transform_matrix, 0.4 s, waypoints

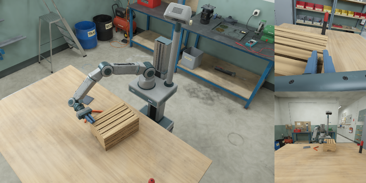R 684 0 179, 4 99 -16, 97 0 24, 12. Base. Camera 1187 840 1351, -56 -47 -68, -66 75 2
matrix: -0.232 0.972 0.037 0.684 0.164 0.002 0.987 0.000 0.959 0.235 -0.160 0.179; gripper: 0.012
base: 0.000 0.000 0.000

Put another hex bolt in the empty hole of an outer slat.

matrix: -0.164 0.986 0.033 0.634 0.552 0.064 0.831 -0.119 0.817 0.155 -0.555 0.212
